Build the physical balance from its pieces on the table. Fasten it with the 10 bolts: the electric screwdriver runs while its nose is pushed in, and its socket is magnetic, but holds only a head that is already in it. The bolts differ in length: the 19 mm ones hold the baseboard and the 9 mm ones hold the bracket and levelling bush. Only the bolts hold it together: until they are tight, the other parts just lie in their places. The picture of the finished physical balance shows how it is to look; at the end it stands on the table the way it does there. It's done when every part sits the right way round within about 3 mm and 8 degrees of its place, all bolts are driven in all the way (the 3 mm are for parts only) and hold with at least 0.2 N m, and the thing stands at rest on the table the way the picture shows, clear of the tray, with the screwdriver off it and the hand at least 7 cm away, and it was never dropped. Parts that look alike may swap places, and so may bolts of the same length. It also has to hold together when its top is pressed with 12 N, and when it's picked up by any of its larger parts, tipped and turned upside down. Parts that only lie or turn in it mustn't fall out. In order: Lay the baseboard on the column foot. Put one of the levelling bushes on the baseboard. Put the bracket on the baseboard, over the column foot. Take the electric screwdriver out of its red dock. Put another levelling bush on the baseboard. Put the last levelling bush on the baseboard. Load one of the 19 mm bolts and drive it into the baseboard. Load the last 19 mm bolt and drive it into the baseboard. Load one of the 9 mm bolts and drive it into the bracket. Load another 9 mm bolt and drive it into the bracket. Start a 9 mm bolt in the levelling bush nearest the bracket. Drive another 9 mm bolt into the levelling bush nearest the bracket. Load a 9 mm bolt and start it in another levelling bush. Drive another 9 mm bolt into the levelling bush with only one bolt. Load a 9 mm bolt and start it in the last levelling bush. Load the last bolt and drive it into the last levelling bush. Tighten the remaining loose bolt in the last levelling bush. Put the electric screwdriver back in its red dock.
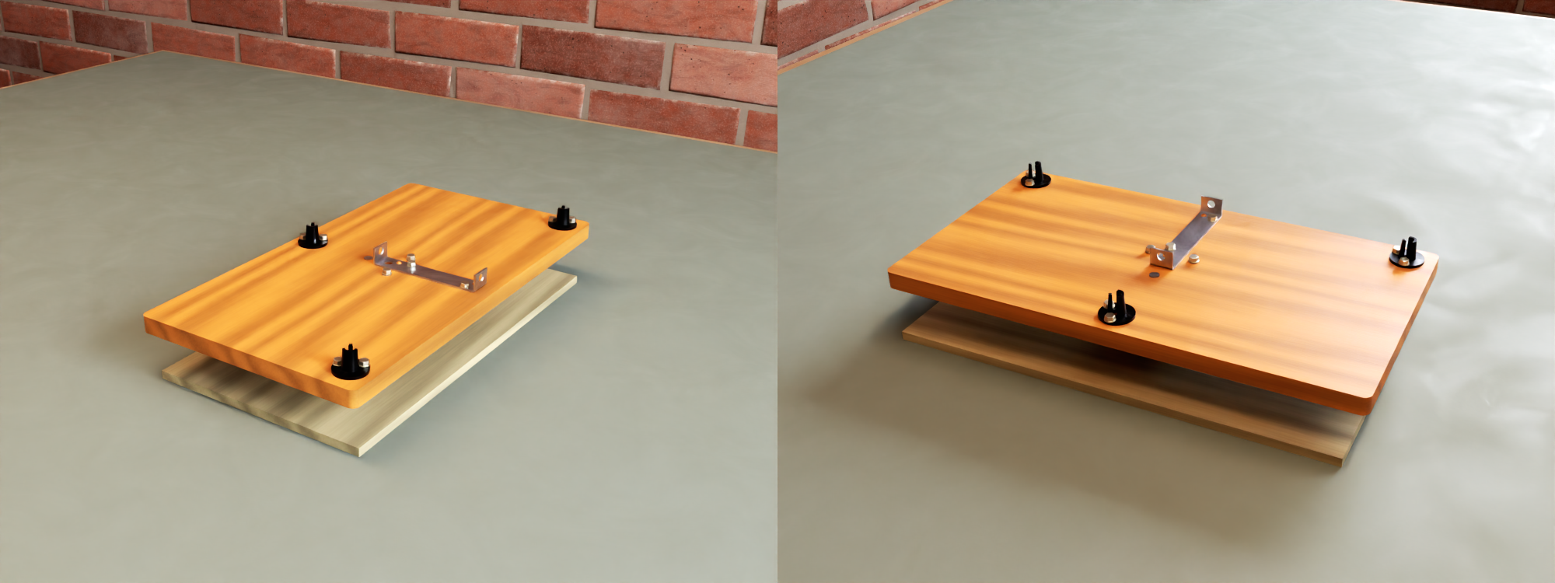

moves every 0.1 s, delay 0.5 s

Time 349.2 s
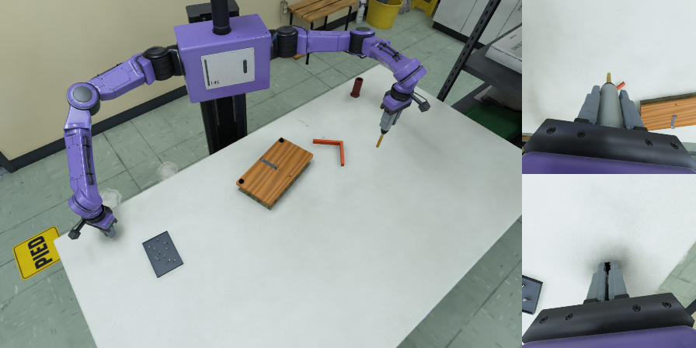C552 R367766388501600499406501534008e357671462 L619701467499600499414499448032e599667544

R530482502500542500500
R534483502500542500500
R537483502500542500500
R539483503501542500500
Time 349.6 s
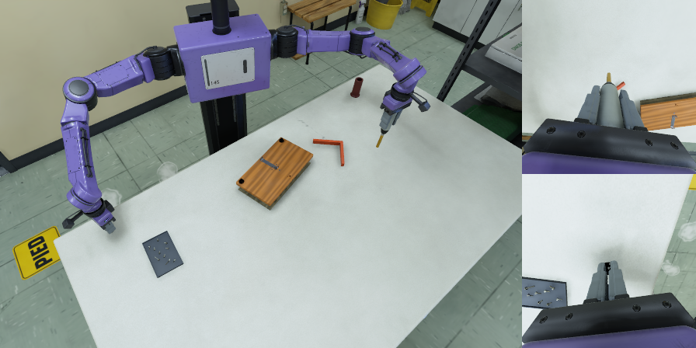C552 R371757387500600498425502566008e355667464 L619701467499600499414499448032e599667544

R540484503501542499500e511488490
R539486503500540499500
R536487503500537500500
R529490503500530500500
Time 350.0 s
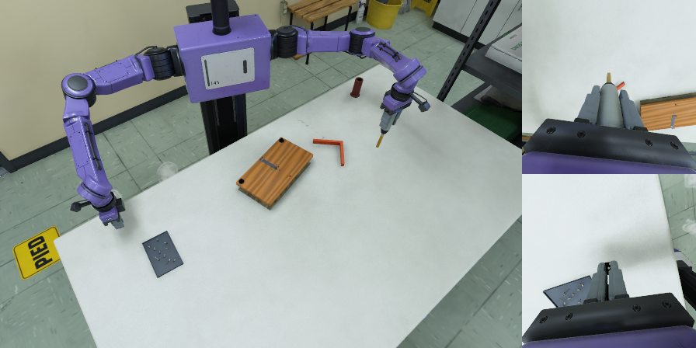C552 R382750387499600497468502595008e356664464 L619701467499600499414499448032e599667544

R521492502500523500500
R512496502500514499500
hold
R501499500
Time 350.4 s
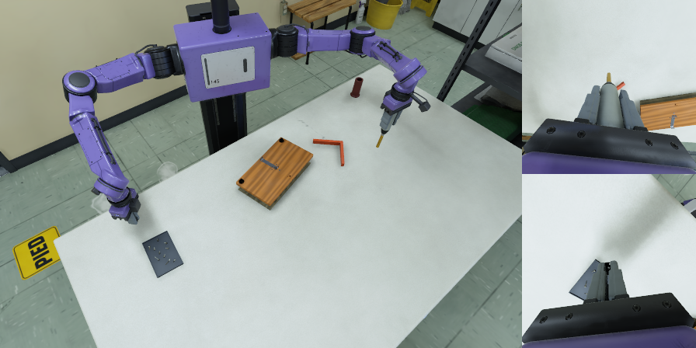C552 R397744388498600498524502597008e361658460 L619701466499600499414499448032e599666544

hold
hold
hold
hold
